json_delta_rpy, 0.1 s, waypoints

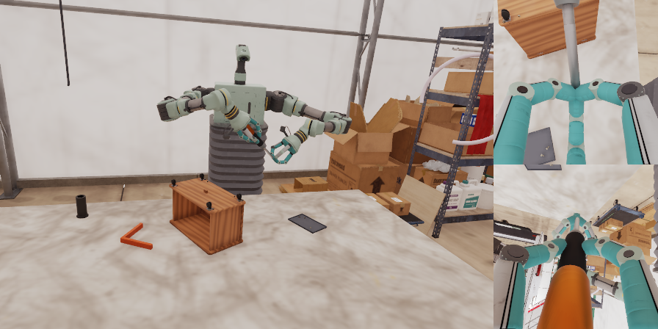R 501 40 361, -20 68 -70, -97 -7 22, 21, tips 0 -21 145, 15 8 145, -15 10 145. L 471 132 259, 28 -76 -59, -77 -55 34, 0, tips 0 6 132, 5 -3 132, -7 -3 132. Base. Camera 1897 -170 705, -94 12 -31, 11 99 6

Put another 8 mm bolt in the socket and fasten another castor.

{"right": {"position": {"x": 0.2, "y": -0.7, "z": 1.7}, "rotation": {"roll": -0.5, "pitch": -0.5, "yaw": -0.2}, "grip": 0.14, "thumb": {"thumb_x": 0.0, "thumb_y": 30.0, "thumb_z": -19.1}, "index": {"index_x": -34.9, "index_y": -19.1, "index_z": -29.9}, "middle": {"middle_x": 34.7, "middle_y": -21.6, "middle_z": -31.0}}, "left": {"position": {"x": -4.7, "y": 13.6, "z": -14.8}, "rotation": {"roll": 0.4, "pitch": -0.1, "yaw": -0.1}, "grip": 0.07, "thumb": {"thumb_x": 0.0, "thumb_y": 7.0, "thumb_z": 1.0}, "index": {"index_x": 6.0, "index_y": -3.0, "index_z": 0.0}, "middle": {"middle_x": -5.0, "middle_y": -4.0, "middle_z": 1.0}}, "base": {"forward": 0.2, "left": 0.2, "turn_left": 0.0}}
